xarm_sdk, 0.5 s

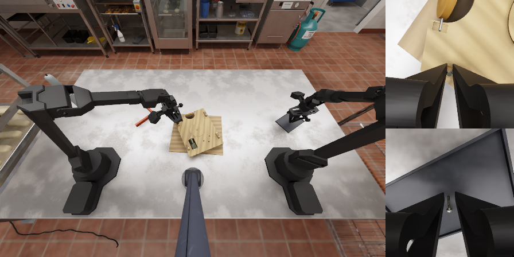R 326 -583 778, 2 -1 -100, -18 98 -1, 12. L 305 87 822, 10 -15 -98, -84 -54 0, 6. Head 0 60. Camera -93 0 1412, 50 0 -87, 0 -100 0
right.set_servo_cartesian([326.2, -582.6, 778.1, -179.4, 0.8, -169.8])
right.set_gripper_position(156)
left.set_servo_cartesian([305.2, 87.2, 822.2, -180.0, -10.3, -57.4])
left.set_gripper_position(78)
head.move(0.0, 59.9)

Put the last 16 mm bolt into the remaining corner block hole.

right.set_servo_cartesian([326.1, -582.8, 775.2, -179.4, 0.7, -169.8])
left.set_servo_cartesian([305.0, 87.5, 821.5, -180.0, -10.2, -57.4])
left.set_gripper_position(0)
